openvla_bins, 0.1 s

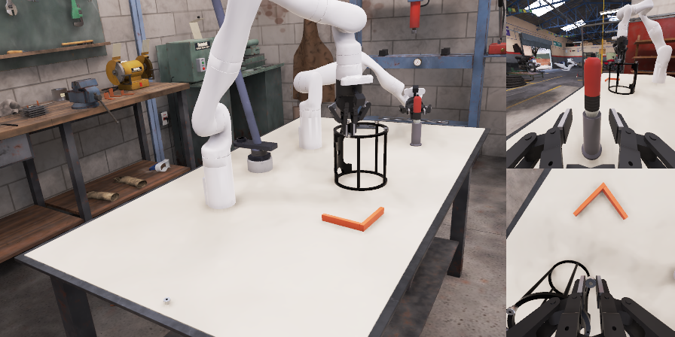R 289 -124 1313, 8 94 34, -99 12 -12, 15. L 702 -244 1874, -26 35 -90, -96 -1 27, 54. Camera 588, -8 -94 -34

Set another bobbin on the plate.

136 120 138 128 126 127 25 128 128 128 128 128 128 160
